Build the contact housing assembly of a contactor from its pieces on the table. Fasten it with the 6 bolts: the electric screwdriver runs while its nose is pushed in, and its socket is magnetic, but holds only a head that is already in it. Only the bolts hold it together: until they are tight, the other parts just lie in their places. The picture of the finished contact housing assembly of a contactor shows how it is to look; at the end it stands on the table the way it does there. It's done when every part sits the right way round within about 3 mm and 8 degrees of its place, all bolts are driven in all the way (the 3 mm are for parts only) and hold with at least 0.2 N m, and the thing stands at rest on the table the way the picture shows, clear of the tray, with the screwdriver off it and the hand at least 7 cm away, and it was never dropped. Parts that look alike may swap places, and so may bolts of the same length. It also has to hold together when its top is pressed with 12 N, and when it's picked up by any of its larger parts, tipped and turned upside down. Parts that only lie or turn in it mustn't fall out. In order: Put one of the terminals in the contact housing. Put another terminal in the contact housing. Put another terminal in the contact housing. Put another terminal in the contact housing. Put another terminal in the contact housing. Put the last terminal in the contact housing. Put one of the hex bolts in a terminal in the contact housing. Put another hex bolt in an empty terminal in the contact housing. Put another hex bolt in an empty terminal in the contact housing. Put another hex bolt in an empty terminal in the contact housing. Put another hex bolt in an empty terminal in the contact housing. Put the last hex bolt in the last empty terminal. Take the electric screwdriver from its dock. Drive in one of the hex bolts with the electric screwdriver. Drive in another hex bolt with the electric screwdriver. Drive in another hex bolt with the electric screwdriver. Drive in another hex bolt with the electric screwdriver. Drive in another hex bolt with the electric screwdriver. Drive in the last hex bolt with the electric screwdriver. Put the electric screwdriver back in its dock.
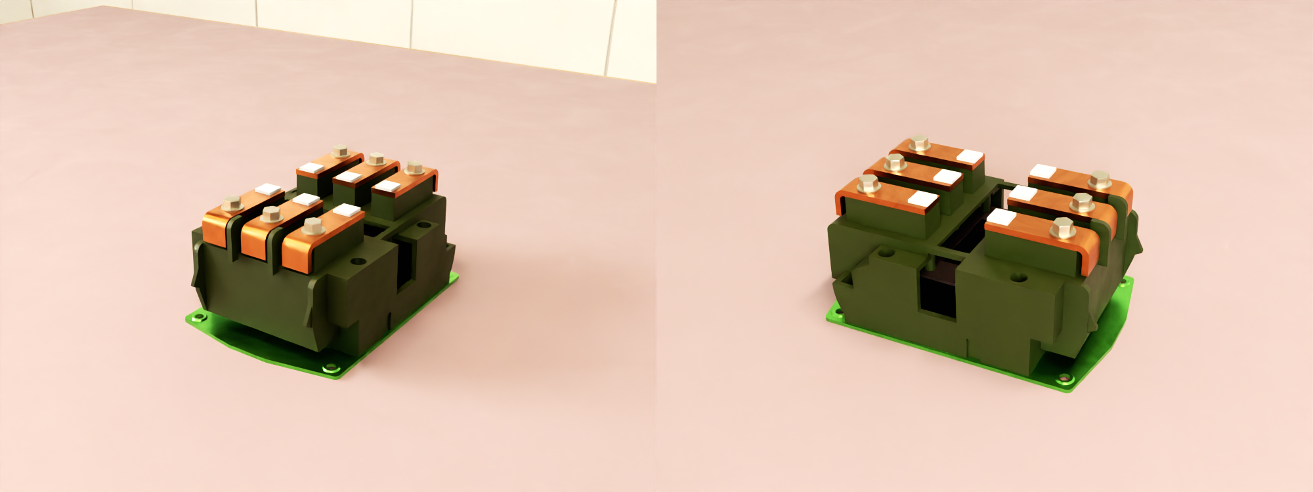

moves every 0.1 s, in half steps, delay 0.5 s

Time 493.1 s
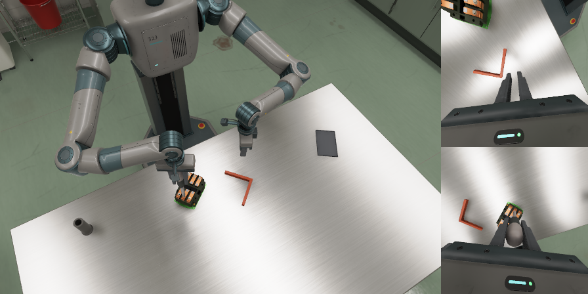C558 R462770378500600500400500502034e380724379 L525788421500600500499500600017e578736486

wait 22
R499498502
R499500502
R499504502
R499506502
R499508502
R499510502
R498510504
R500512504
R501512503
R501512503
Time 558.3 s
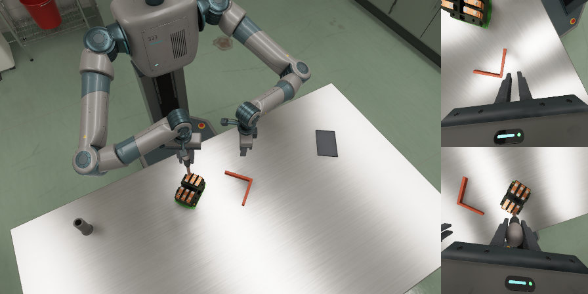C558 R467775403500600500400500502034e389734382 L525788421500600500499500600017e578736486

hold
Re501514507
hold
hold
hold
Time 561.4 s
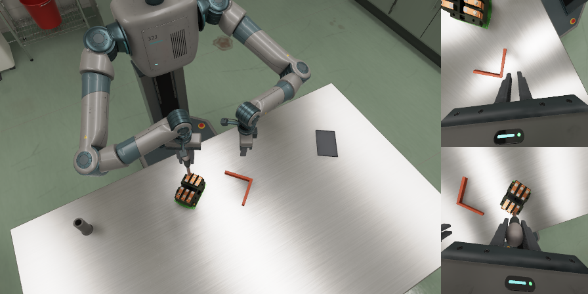C558 R467776403500600500400500502034e389736383 L525788421500600500499500600017e578736486

hold
hold
R499506502
hold
R499506502
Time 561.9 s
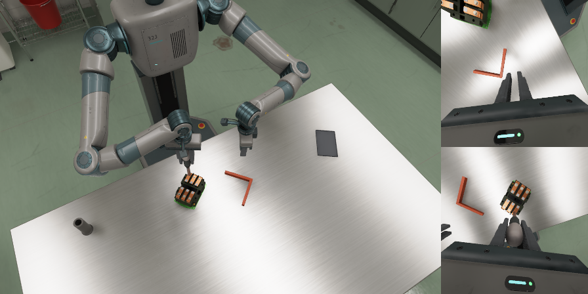C558 R467776403500600500400500502034e389736383 L525788421500600500499500600017e578736486

R499506502
R499508502
hold
hold
hold
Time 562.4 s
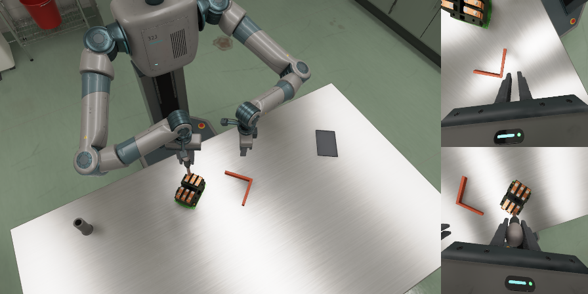C558 R467777403500600500400500502034e389737383 L525788421500600500499500600017e578736486

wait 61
R499496502
R499480502e500472488
R492460498e492440477
R482446495e478412470
R458440481e446392470
R430454466e409394480
R403470452
R388480446e369454510
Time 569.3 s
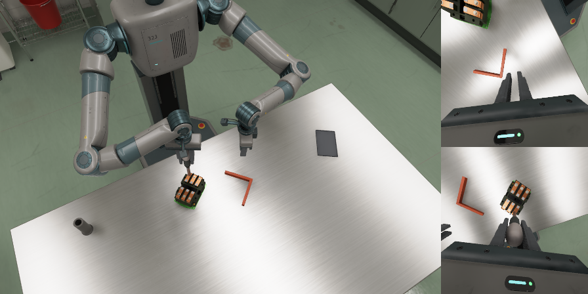C558 R467775403500600500400500502034e389733382 L525788421500600500499500600017e578736486

R385484444
R383484443
R383486443
R385488444
R385488444
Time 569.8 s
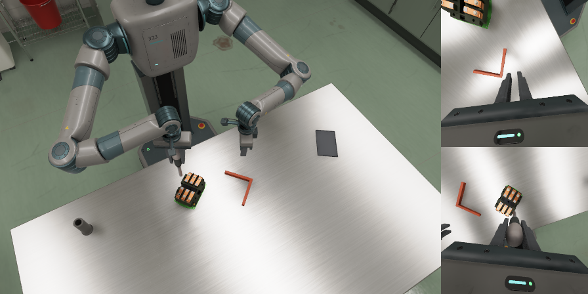C558 R454766397500600499400500502034e369714379 L525788421500600500499500600017e578736486

R386488442e397474551
R387488440
R388488441500500500500
R390490442
R390490442
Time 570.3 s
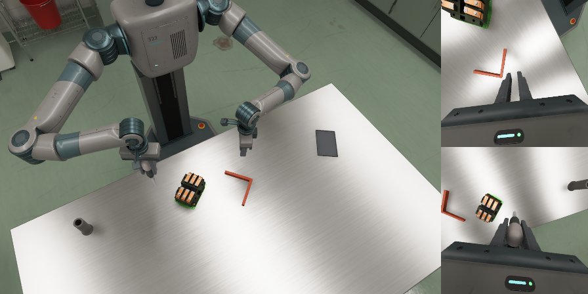C558 R428764383500600500400500502034e341709387 L525788421500600500499500600017e578736486

R386490442
R384488441
R384488441499500502500
R386488442
R388488441
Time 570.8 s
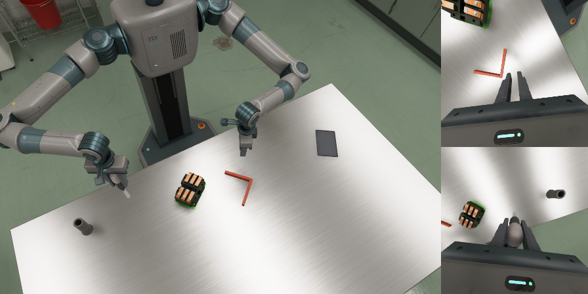C558 R403762370501600501400501502034e321704400 L525788421500600500499500600017e578736486

R390488442
R408498452
R433516468
R461520483
R485514494
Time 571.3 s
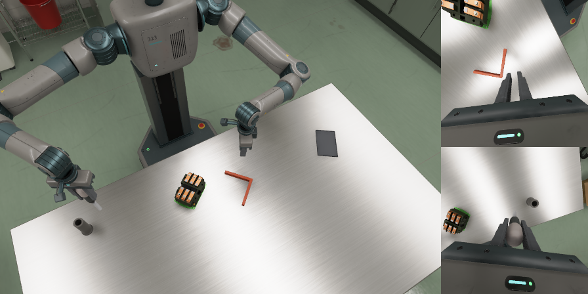C558 R377761356501600501400501502034e310701410 L525788421500600500499500600017e578736486

hold
hold
hold
hold
hold
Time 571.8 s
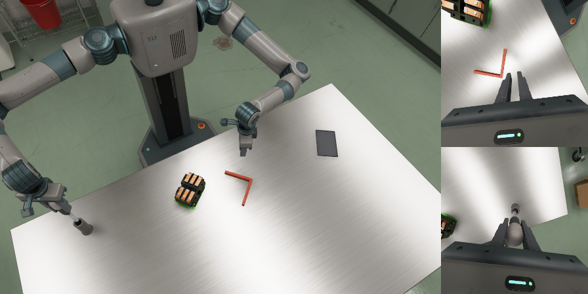C558 R361763347501600501400501502034e307700414 L524788421500600500499500600017e578736486

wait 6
R501498503
R503506504
R503514504
R504520505
R503530504
R503544504
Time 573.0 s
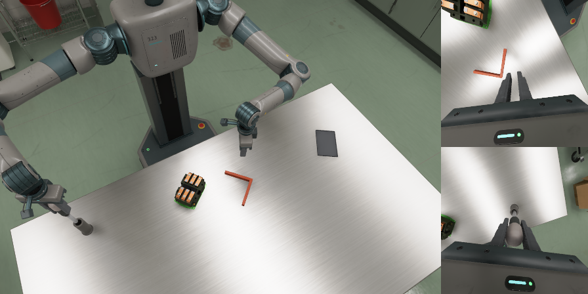C558 R361764347500600500400500502034e307700414 L525788421500600500499500600017e578736486

R501558503
R501570503
R500578504
R500578504
R499562502
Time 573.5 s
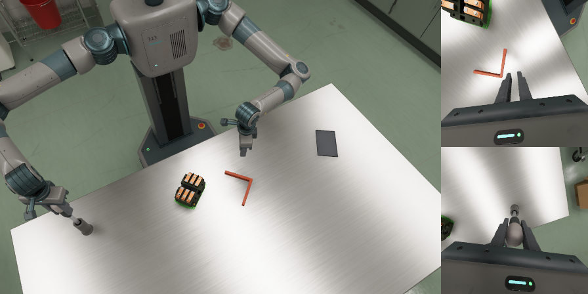C558 R361769347500600501400500502034e307701414 L525788421500600500499500600017e578736486

R499540502
R501520503
R503510504
R503506504
hold
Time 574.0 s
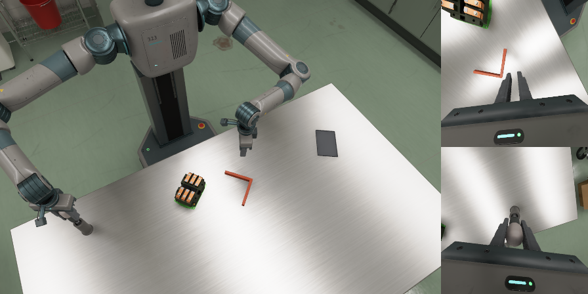C558 R361786347500600501400500502034e308705413 L525788421500600500499500600017e578736486

hold
hold
hold
hold
Re504516497
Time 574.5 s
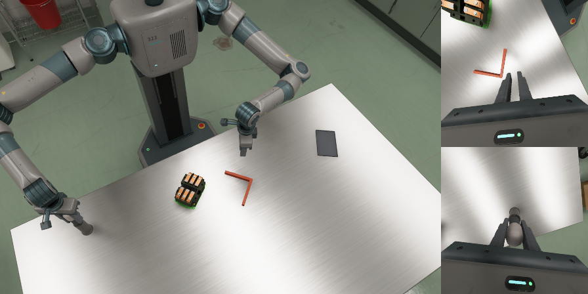C558 R361791347500600500400500502034e309706413 L525788421500600500499500600017e578736486

Le500496500
hold
hold
hold
hold
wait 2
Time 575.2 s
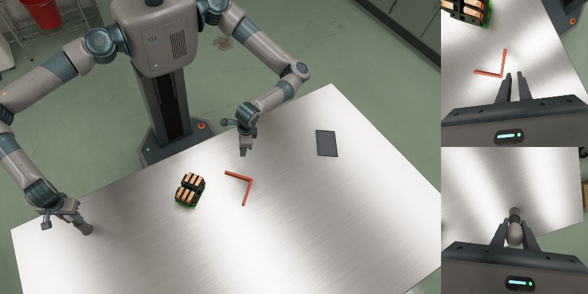C558 R361791347500600500400500502034e309707413 L525787421500600500499500600017e578735486

hold
hold
hold
R501498503500500500522
R501496503
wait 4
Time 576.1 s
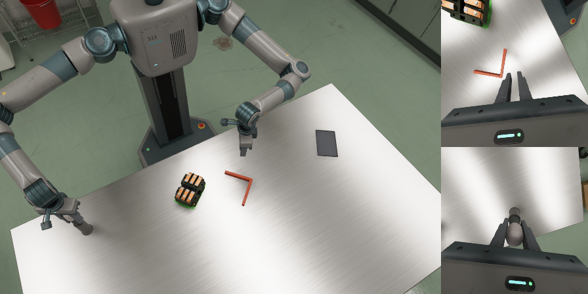C558 R361791347500600500400500502049e309707413 L525788421500600500499500600017e578735486

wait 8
Re504512497
hold
hold
hold
hold
R501496503
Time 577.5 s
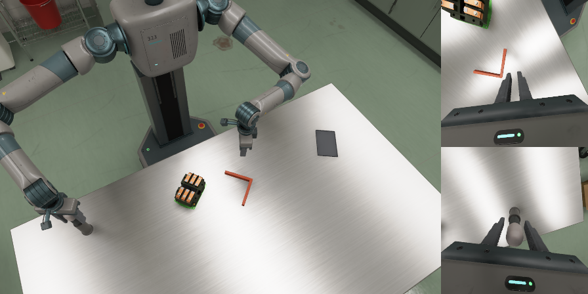C558 R361791347500600501400500502056e309707413 L525788421500600500499500600017e578735486

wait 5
R501494503
R501476503
R501452503
R499428502
R499414502
R500408500
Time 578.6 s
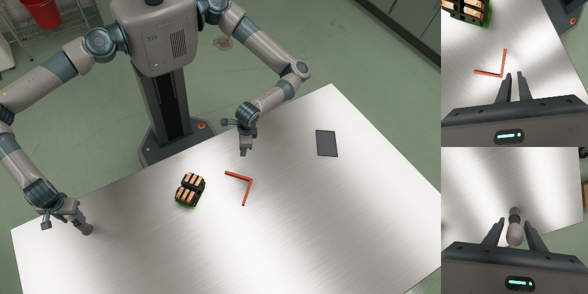C558 R361791347500600501400500502056e309708413 L525788421500600500499500600017e578735486

R501408503
R502416501
R501430503
R503454504
hold
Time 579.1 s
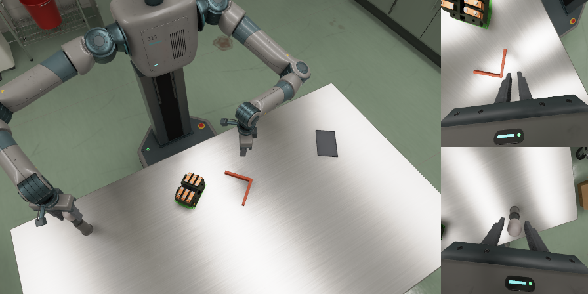C558 R361778347500600500400500502056e307704414 L525788421500600500499500600017e578735486

R501492503
hold
hold
hold
hold
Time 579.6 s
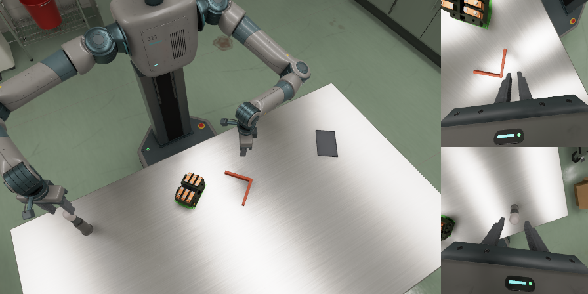C558 R361763347500600500400500502056e307702413 L525788421500600500499500600017e578735486

hold
hold
hold
hold
hold
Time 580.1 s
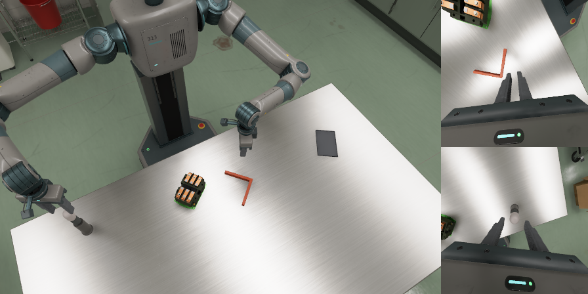C558 R361763347500600501400500502056e308702413 L525788421500600500499500600017e578735486

hold
hold
hold
hold
hold
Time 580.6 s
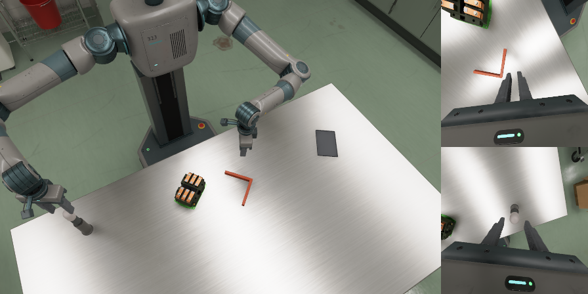C558 R361763347500600501400500502056e308702413 L525788421500600500499500600017e578735486

done
